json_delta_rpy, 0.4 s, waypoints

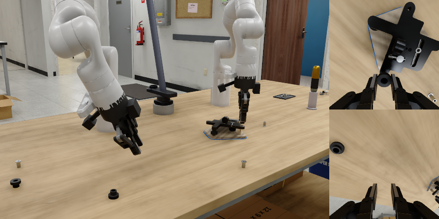R 525 -497 880, 0 47 -88, -70 63 33, 26. L 454 21 851, 0 0 -100, -71 71 0, 25. Camera 1216 -934 1189, -76 59 -26, 61 79 0

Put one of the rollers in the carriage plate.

{"right": {"position": {"x": 13.9, "y": -50.5, "z": -28.0}, "rotation": {"roll": -18.2, "pitch": 0.2, "yaw": 0.0}}, "left": {"position": {"x": -0.9, "y": -0.7, "z": -3.2}, "rotation": {"roll": -0.1, "pitch": -0.1, "yaw": 0.0}, "grip": 0.00}}
